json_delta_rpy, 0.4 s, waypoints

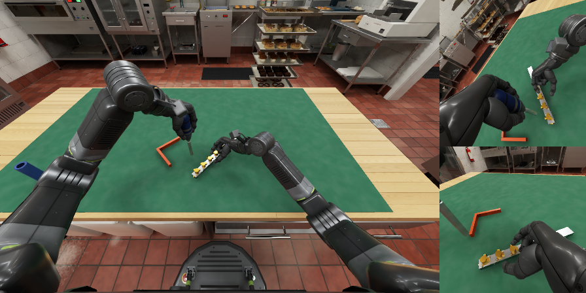R 484 25 82, -24 64 -73, 96 27 -7, 23, tips 15 20 125, 15 74 126, 6 43 74, -10 41 66, -21 39 59. L 459 110 252, 0 0 -100, -87 49 1, 25, tips 20 -24 125, 24 -64 126, 7 -63 124, -10 -43 56, -22 -42 51. Base. Head 0 46. Camera 106 0 588, 65 0 -76, 0 -100 0

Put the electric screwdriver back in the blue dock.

{"right": {"position": {"x": -26.3, "y": -103.4, "z": 30.6}, "rotation": {"roll": -24.1, "pitch": -9.1, "yaw": 5.1}, "grip": 0.25, "thumb": {"thumb_x": 0.4, "thumb_y": -0.7, "thumb_z": -0.9}, "index": {"index_x": -0.1, "index_y": -0.2, "index_z": 0.0}, "middle": {"middle_x": 0.2, "middle_y": 0.2, "middle_z": 0.5}, "ring": {"ring_x": 0.0, "ring_y": 0.1, "ring_z": 0.0}, "little": {"little_x": 0.1, "little_y": 0.0, "little_z": 0.0}}, "left": {"position": {"x": -6.4, "y": 103.1, "z": 8.5}, "rotation": {"roll": -0.2, "pitch": 0.1, "yaw": 9.1}, "grip": 0.10, "thumb": {"thumb_x": 0.3, "thumb_y": -30.0, "thumb_z": -10.0}, "index": {"index_x": -3.1, "index_y": 17.9, "index_z": -6.1}, "middle": {"middle_x": -0.9, "middle_y": 13.1, "middle_z": -6.1}, "ring": {"ring_x": -0.5, "ring_y": 0.5, "ring_z": 0.5}, "little": {"little_x": 0.5, "little_y": 0.3, "little_z": 0.3}}}
